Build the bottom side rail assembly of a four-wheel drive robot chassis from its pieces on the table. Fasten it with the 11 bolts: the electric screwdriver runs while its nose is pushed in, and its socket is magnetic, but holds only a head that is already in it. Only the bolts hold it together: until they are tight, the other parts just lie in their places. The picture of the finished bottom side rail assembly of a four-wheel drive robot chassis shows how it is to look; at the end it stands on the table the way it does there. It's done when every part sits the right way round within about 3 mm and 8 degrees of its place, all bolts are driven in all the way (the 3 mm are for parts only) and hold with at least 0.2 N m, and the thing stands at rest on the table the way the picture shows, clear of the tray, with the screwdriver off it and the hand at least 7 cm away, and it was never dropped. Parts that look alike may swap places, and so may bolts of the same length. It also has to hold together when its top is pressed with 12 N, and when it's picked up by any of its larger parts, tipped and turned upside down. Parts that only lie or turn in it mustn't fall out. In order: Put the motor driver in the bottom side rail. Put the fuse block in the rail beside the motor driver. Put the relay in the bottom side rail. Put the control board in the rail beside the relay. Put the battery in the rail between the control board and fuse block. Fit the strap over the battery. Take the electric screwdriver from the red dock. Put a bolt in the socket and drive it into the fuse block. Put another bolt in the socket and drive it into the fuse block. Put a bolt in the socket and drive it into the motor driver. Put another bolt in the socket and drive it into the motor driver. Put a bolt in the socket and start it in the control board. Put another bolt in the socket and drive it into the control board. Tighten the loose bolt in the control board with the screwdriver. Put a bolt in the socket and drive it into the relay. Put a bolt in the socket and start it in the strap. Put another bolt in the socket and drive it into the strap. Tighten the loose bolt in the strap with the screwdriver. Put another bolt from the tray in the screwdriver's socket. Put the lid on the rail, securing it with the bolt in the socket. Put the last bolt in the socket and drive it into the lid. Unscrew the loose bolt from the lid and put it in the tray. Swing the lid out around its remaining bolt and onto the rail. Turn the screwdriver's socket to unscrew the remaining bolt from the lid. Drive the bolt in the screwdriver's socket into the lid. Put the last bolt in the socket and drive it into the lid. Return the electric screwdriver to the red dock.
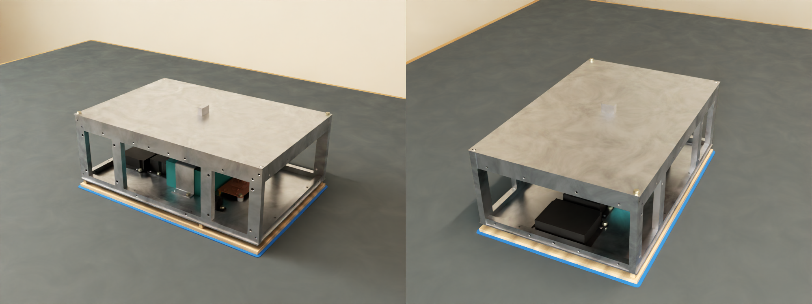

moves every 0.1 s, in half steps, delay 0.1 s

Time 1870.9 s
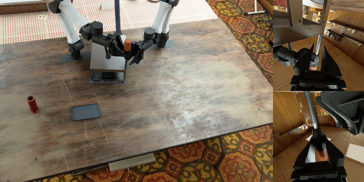C551 R510767527593500462538499593034 L515791533439496421579499439028

hold
hold
hold
hold
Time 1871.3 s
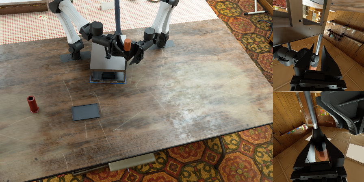C551 R510767527593500463537499593034 L515791533439496421579499439028

hold
hold
hold
hold
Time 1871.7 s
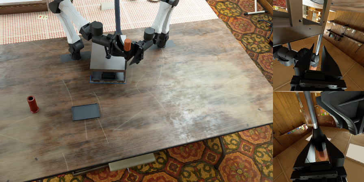C551 R510767527593500462538499593034 L515791533439496421579499439028

hold
hold
hold
hold
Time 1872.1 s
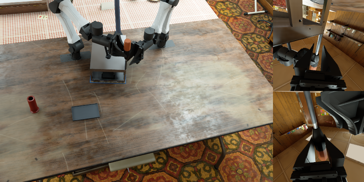C551 R510767527593500462538499593034 L515791533439496421579499439028

hold
hold
hold
hold
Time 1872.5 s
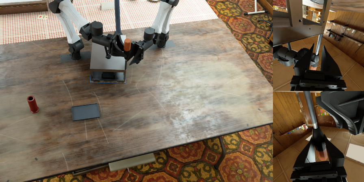C551 R510767527593500462538499593034 L515791533439496421579499439028

hold
hold
hold
hold
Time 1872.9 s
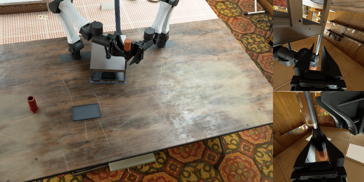C551 R510767527593500463537499593034 L515791533439496421579499439028

hold
hold
hold
L502500501501500498500
